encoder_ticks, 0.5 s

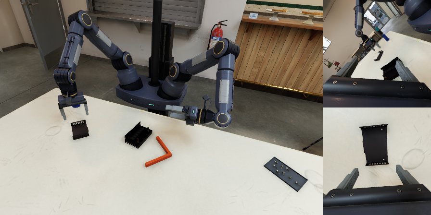R joints 4 36 5 92 -28 55 -30, 505 -234 831, 0 1 -100, 72 -70 -1, 96. L joints 42 37 10 91 44 95 -8, 429 251 946, 0 -99 -10, -62 8 -78, 98. Torso joints 431. Base. Camera 1065 396 1420, -78 -23 -57, -33 94 6
2096,2458,2099,3098,1735,2674,1710,96,2525,2467,2159,3082,2553,3130,1960,98,431,0,0,2048

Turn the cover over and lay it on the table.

2097,2460,2096,3100,1732,2668,1712,96,2524,2494,2162,3087,2592,3154,2021,98,431,0,0,2048
